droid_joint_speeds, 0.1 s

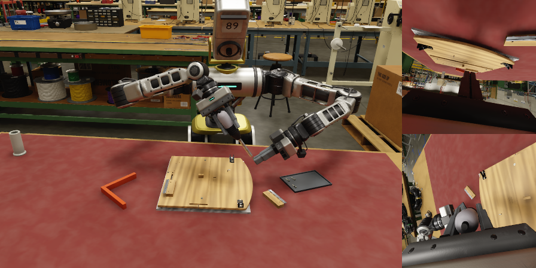R joints 94 36 -69 109 -97 74 -91, 473 -23 214, 43 49 -76, -8 -82 -57, 33. L joints 84 52 -87 101 -52 49 -57, 464 73 95, 5 -82 -57, 100 4 3, 2. Torso joints 249. Base. Camera 1408 -137 628, -91 2 -42, 2 100 0

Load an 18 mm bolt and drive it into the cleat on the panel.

[0.00, 0.00, 0.00, 0.00, 0.00, 0.00, 0.00, 0.79, 0.05, -0.02, 0.01, 0.01, -0.01, 0.02, 0.07, 1.00, 0.000, 0.000, 0.000, 0.00]
